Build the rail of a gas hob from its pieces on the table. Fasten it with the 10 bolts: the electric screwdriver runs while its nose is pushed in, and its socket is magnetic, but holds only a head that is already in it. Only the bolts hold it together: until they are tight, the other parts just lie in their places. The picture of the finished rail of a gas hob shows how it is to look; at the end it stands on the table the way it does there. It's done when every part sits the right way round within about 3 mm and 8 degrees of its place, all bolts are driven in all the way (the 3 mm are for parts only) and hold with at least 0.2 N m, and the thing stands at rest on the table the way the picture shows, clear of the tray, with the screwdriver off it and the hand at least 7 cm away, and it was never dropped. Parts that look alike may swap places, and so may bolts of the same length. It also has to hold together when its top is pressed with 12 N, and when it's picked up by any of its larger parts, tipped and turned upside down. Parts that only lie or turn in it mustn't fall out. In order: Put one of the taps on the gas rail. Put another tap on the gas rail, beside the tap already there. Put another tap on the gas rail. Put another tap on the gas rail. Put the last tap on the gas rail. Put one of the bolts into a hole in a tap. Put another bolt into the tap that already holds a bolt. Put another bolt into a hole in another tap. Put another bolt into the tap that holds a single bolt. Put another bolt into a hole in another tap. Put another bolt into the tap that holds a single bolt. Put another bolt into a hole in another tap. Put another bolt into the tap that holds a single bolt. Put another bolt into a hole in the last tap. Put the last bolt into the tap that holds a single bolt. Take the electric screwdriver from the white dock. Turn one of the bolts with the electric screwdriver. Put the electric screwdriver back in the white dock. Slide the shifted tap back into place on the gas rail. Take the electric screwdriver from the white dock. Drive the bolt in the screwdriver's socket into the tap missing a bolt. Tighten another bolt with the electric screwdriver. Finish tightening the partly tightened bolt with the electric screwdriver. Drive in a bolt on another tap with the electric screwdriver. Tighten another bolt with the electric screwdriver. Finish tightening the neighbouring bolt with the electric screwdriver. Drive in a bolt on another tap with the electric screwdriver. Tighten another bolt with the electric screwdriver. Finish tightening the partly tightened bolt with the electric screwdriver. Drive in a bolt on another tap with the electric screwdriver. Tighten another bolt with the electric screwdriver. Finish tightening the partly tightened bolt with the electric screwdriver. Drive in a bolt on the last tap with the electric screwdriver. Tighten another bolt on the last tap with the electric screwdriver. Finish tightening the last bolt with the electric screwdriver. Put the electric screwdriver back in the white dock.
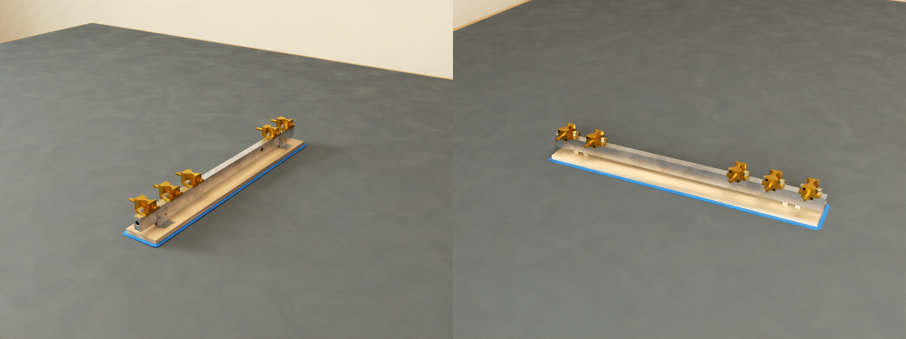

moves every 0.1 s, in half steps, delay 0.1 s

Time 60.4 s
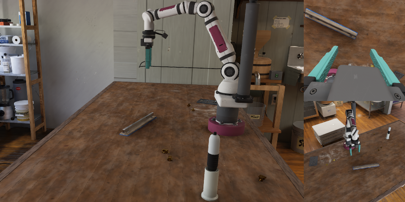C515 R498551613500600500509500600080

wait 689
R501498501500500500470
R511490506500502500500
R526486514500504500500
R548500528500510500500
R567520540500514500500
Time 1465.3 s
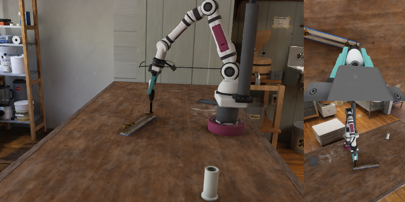C515 R501584610476597508525498597030

hold
hold
R500506500
hold
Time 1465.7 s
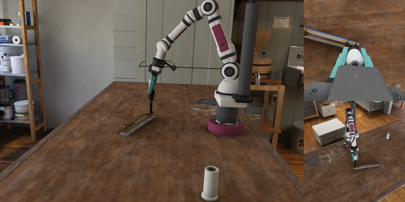C515 R501584610476597508524498597030

hold
hold
R500508500
hold
R500506500
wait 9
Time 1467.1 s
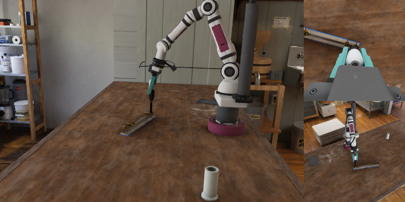C515 R501584610476597508524498597030

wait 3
R500504500
R500498500
R500496500
R500498500
R500500500500498500500
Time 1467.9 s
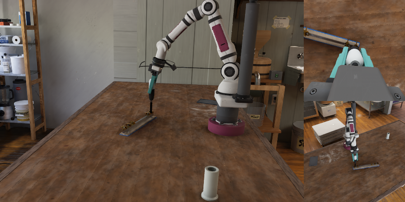C515 R501583610476597508524498597030

R500500500500496500500
R500498500500494500500
R500496500
R499492501
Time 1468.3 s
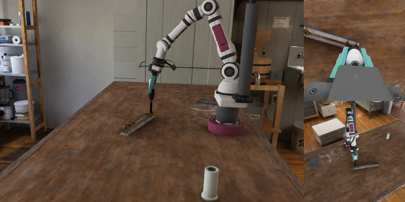C515 R501583610475597507522498598030

R500486500
R501486501
hold
hold
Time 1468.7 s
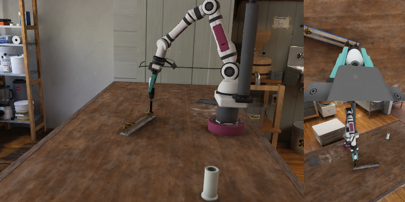C515 R501581610475597507521498598030

R500498500
hold
hold
hold
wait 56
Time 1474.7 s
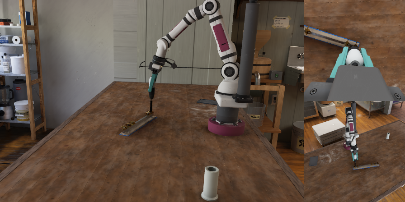C515 R501581610475597507521498598030

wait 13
R500498500
R501490504
R503482511497502500500
R504486518496504499500
R506496523496504499500
R506504517496504499500
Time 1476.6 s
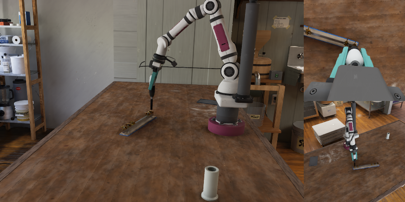C515 R502579612476597506523500597030

R503506511
R503506506
R501502501
hold
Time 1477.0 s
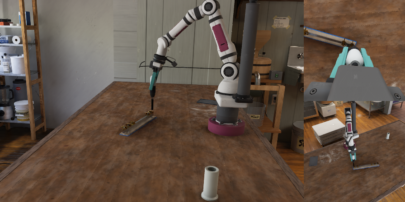C515 R503580615476597504524502597030

hold
hold
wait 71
R500502500
R500506500
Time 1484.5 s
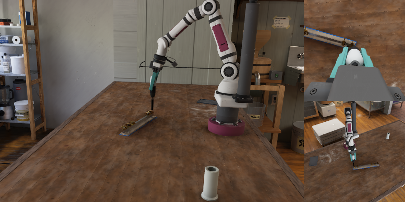C515 R503580615476597504524502597030

R500508500
R500508500
R500508500
R500508500
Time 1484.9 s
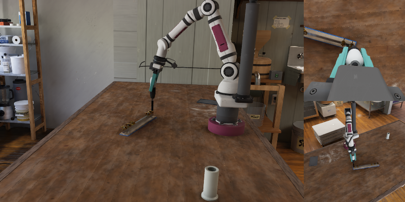C515 R503582615476597504524502597030

R500510500
hold
hold
hold
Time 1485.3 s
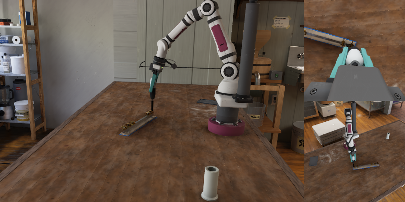C515 R503583615477597504524502597030

hold
R501506501
hold
R500506500
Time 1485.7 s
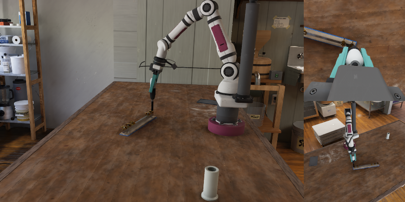C515 R503583615476597504524502597030

R500506500501500499500
hold
R501508501
hold
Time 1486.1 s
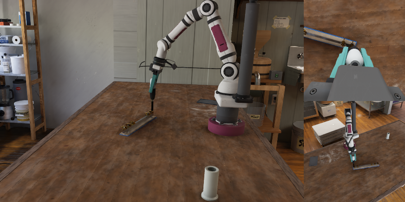C515 R503583615477597504524502597030

hold
hold
hold
R501508501
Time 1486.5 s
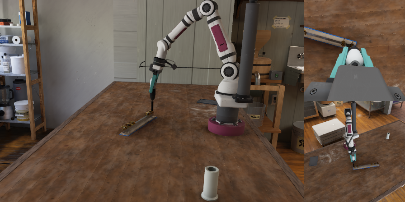C515 R503584615477597504524502597030

hold
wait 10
R501508501
hold
hold
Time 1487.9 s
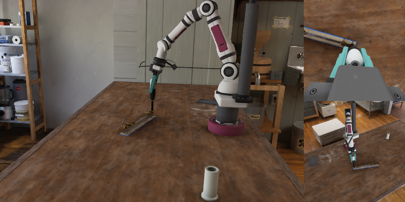C515 R503584615477597504524502597030

hold
R500506500
hold
hold
hold
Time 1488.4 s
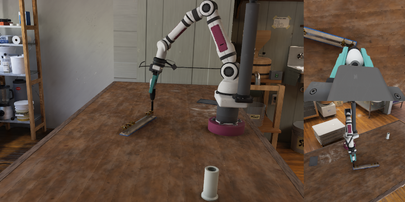C515 R503584615477597504524502597030

R501506501
hold
hold
hold
hold
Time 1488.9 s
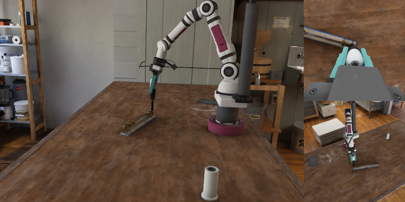C515 R503584615477597504524502597030

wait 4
R501502501
R503496500
hold
R500502500
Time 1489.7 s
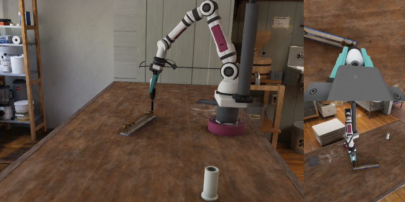C515 R503583615476597504524502597030

R500500500501498499500
R500500500501494499500
R501498501500494500500
R501494501
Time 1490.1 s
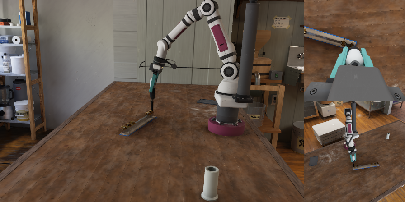C515 R503583615477597504523502597030

R500490500
R500486500
R500490500
R500494500
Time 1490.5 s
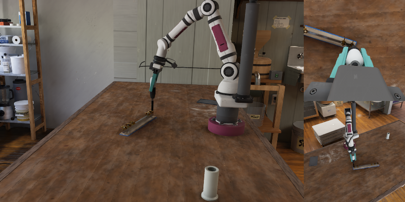C515 R503581615477597503521502598030

hold
hold
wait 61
R500492497
R497484492503502500500
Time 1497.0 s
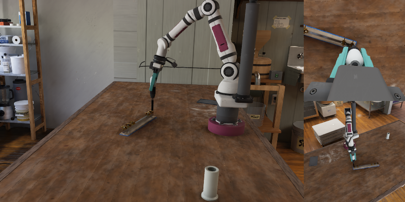C515 R503581615476597503521502598030

R496484484504504501500
R494494477503504503500
R496502479503504503500
R498506484
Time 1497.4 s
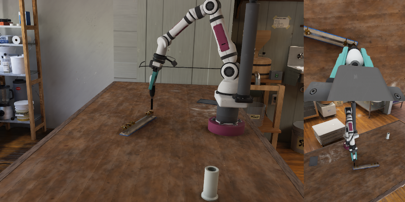C515 R502579612476597506524500597030

R499506493
R500504497500500500500
hold
hold
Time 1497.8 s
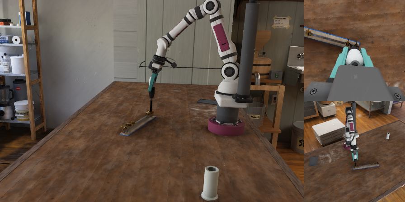C515 R502580610475597507525499597030

R500498500
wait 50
R500500500
R500502500
R500504500
R499504501
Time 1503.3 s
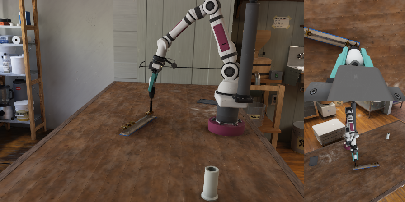C515 R502581610475597508525499597030

hold
R500502500
R500504500
hold
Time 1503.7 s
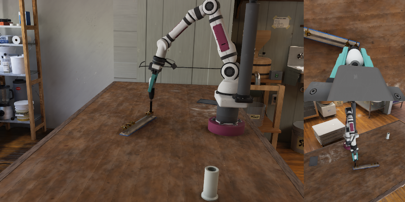C515 R501581610475597508525499597030

R500502500
hold
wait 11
R500500500
R500504500
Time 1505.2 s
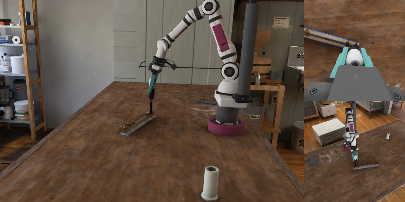C515 R501582610475597508525499597030

R500506500
R500506500
R500506500
hold
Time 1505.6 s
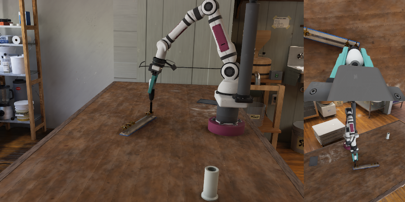C515 R501583610475597508525499597030

hold
R500506500
hold
hold
hold
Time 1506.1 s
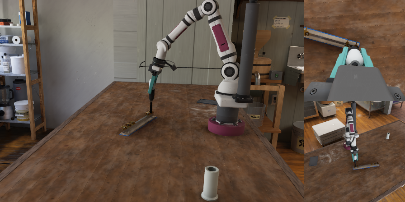C515 R501583610475597507524499597030

hold
R500506500
hold
hold
hold
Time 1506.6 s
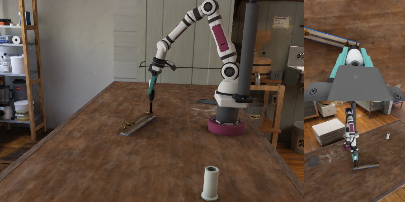C515 R501583610475597508525499597030

hold
hold
hold
hold
R500506500
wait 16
R499500499
R499496499
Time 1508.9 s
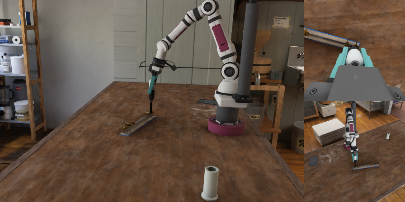C515 R501583610475597508525499597030

R499496499
hold
R500498500500498500500
R500498500500494500500
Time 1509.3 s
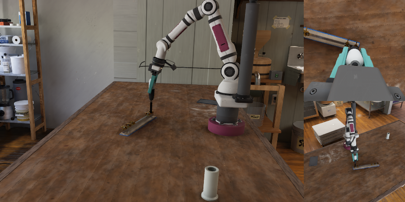C515 R501583610476597508524498597030

R500496500499494501500
R500492500
R499488499
R499484499
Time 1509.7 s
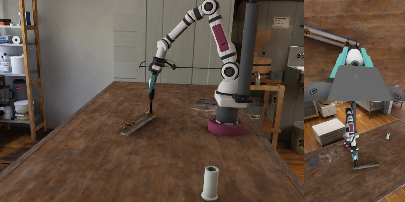C515 R501582610475597507521499598030

R501490499
hold
hold
hold
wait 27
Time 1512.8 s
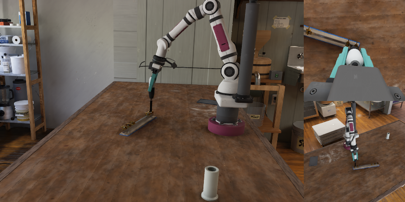C515 R501581610475597507521499598030

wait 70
R499494496
R494486489501498499500
R488482478501494499500
R484488468500492500500
R484498465499492501500
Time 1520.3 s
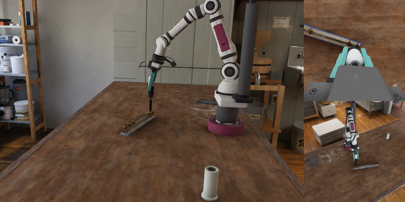C515 R500578607476597507520498598030

R488508472
R494508483
R496504493500498500500
R499500499
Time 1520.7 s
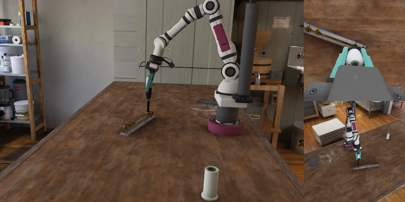C515 R497579602475597506516498599030

hold
hold
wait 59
R500502500
R500504500
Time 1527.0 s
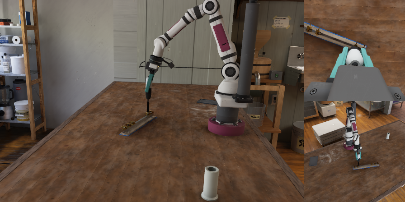C515 R497580602475597506515498599030

R503506500
R503504500
R500504500
R500504500
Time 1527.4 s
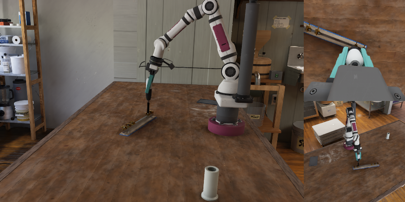C515 R498581602475597506516498599030

R500504500
R503504500
R501506499
hold
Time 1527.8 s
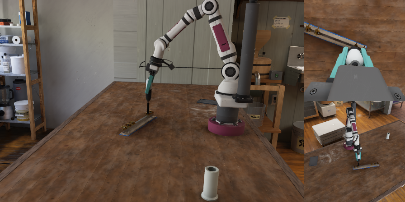C515 R498581602474597505516499599030

R500502500
hold
hold
hold
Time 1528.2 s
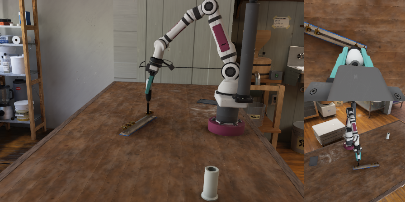C515 R498582602475597505515499599030

hold
hold
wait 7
R500502500
R500504500
